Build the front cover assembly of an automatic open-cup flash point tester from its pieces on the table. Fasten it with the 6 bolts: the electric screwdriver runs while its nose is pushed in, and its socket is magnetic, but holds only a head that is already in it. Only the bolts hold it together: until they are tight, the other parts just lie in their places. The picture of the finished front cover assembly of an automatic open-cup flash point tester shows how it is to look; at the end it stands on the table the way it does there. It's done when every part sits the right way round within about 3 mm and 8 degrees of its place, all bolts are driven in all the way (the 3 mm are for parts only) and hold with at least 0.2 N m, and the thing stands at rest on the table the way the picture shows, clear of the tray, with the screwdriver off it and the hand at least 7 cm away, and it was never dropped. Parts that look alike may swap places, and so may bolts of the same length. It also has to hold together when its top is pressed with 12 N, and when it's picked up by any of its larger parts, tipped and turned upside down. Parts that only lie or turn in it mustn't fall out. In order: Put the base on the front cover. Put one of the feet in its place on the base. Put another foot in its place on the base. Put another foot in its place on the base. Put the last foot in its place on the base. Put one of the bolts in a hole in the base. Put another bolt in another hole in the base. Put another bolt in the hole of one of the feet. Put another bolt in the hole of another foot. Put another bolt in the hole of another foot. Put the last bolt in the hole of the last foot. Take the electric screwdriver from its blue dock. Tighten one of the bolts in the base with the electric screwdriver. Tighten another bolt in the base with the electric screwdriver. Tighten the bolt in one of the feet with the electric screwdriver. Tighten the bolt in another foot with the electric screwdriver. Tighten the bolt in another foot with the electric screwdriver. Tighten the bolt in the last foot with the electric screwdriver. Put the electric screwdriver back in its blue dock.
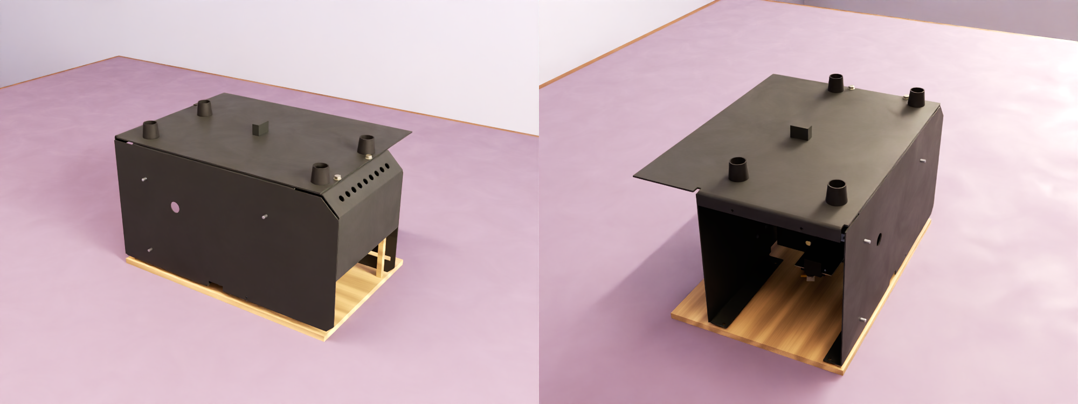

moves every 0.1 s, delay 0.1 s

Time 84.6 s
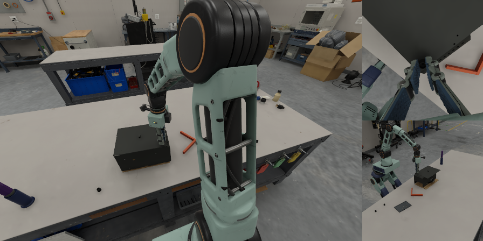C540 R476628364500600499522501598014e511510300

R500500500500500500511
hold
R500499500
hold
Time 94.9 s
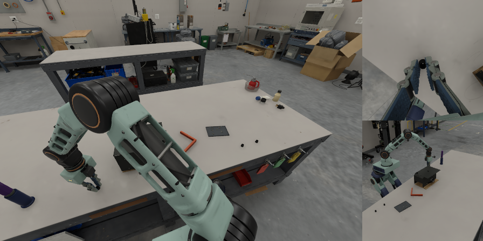C540 R399660323500600500522500598014e464535305

R511456514499507500500
R516454518499508500500
R518454519500509499500
R518456520500509499500
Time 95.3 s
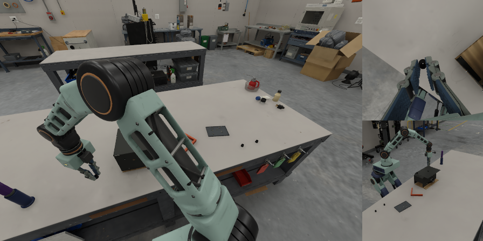C540 R403641329499600499531501595014e474526303

R518456523500510499500
R522461528500512500500
R526469531500514500500
R528481533499515499500
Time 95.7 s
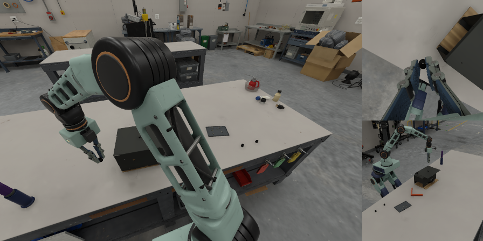C540 R412622339499600500545501589014e483519300

R528492532500516499500
R523503527500514499500
R517509520500510500500
R510512512500506500500
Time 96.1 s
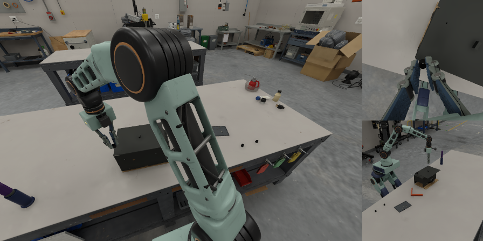C540 R423618352500600499564501577014e489517302

R504512504
R501508500
R500504500
hold
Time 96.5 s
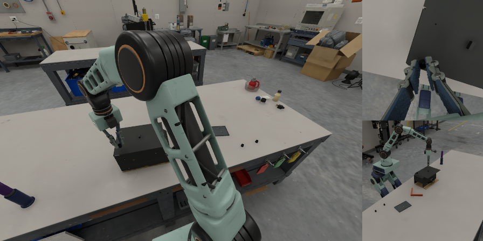C540 R426622355500600499568501573014e489518304

hold
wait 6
R500501499
R501506497
R501510496
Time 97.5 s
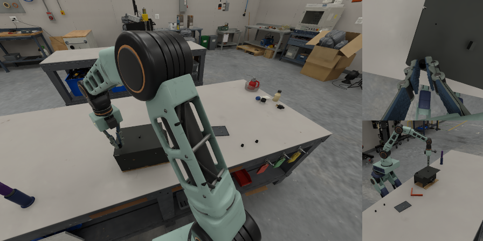C540 R426624354499600499568501573014e488518304

R500512497
R500510498
hold
R500501500
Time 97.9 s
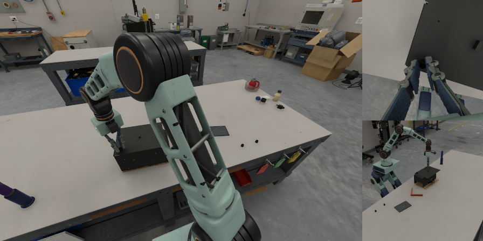C540 R427628353500600499568501574014e488519304

hold
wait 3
R499501500
R499502500
R499502500
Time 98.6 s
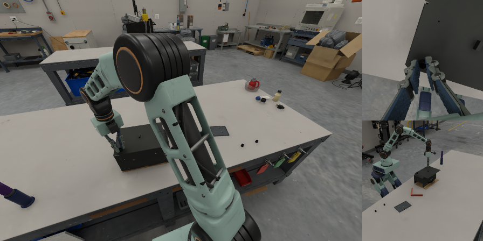C540 R426628353500600499568501573014e487519305

R500502499
R500502499
R500500500
hold
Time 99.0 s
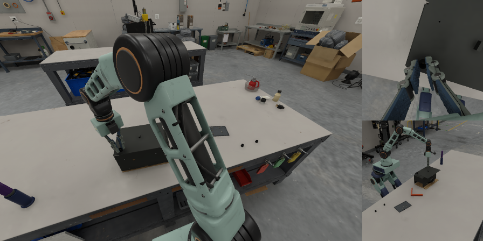C540 R426628353499600499568501573014e487519305

R500500500
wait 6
R500500499500500500514
R500499499500500500510
hold
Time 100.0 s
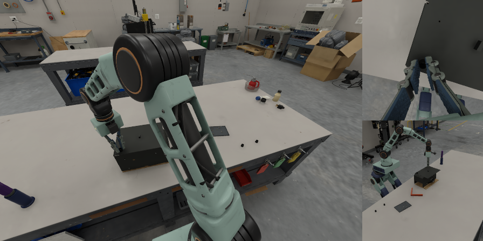C540 R426628353499600499568501573015e487519304

hold
hold
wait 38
R500497500
R501490500
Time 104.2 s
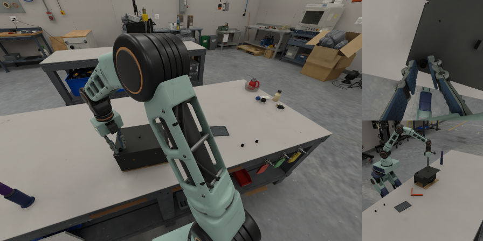C540 R426628353500600499568501573024e488519304

R507485501500501500504
R522486504500502500500
R537490508500503500500
R548494510499504500500
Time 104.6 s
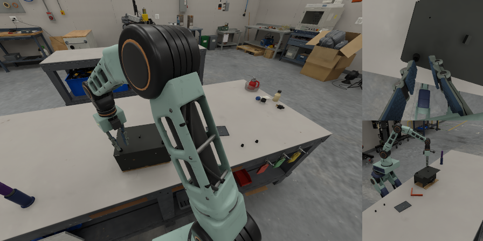C540 R433623354499600499569501572029e491516302

R553498511499504500500
R555500512500505500500
R553499512500505499500
R553500513500505499500
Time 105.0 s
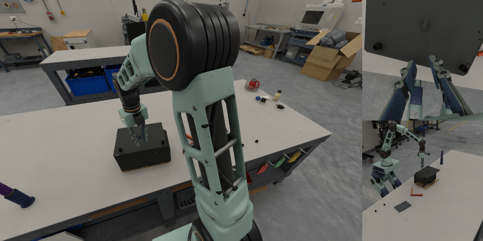C540 R455622358499600499574502567029e502511298

R553500514500505499500
R554499514500504499500
R555499513500504499504
R555502512500505499500
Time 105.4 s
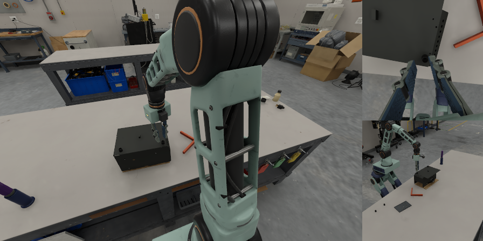C540 R481621365499600499579501562029e511508294

R554506512500505499500
R551508511500505500497
R550511510500505500500
R552513510500504499500
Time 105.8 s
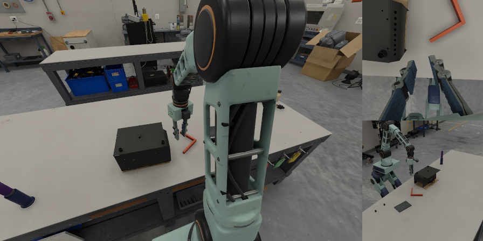C540 R502624369498600499583502556030e515508295

R551514511500504499500
R551516511500505499500
R550517511501505499500
R548516512501504499500
